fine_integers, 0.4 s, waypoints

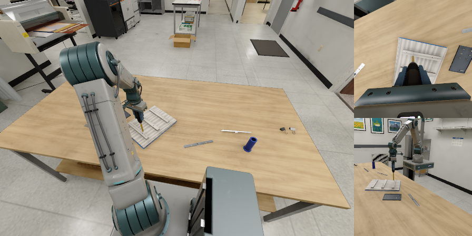R 258 -460 176, 0 1 -100, 96 -26 0, 30. Base. Head -80 47. Camera -62 71 787, 12 -67 -73, -98 -17 0
25815,-46043,17627,-24899,-19025,-150,2952,0,0,0,-13954,8162

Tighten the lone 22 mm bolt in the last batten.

25946,-45362,17529,-24902,-19026,-152,1938,6,-2,-1,-13951,8161
